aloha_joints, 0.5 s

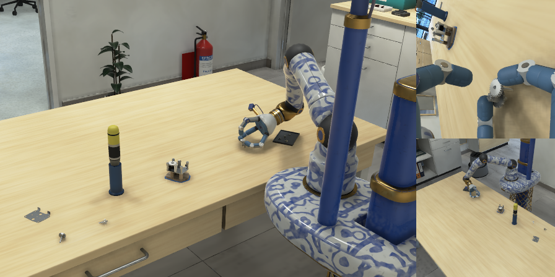R joints 22 62 -17 88 69 93 24, 521 -54 37, 14 92 -38, -5 -37 -93, 31, tips 0 -24 132, 20 11 133, -21 11 132. Torso joints 454. Base. Camera -785 1140 884, 71 -56 -43, -61 -79 3
[0.385, 1.084, -0.292, 1.528, 1.196, 1.623, 0.412, 0.22, 0.000, -0.024, 0.132, 0.020, 0.011, 0.133, -0.021, 0.011, 0.132, 0.454, 0.000, 0.000, 0.000]

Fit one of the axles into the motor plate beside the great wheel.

[0.396, 1.107, -0.283, 1.510, 1.199, 1.640, 0.416, 0.20, 0.000, -0.024, 0.132, 0.018, 0.011, 0.132, -0.019, 0.011, 0.132, 0.454, 0.000, 0.000, 0.000]
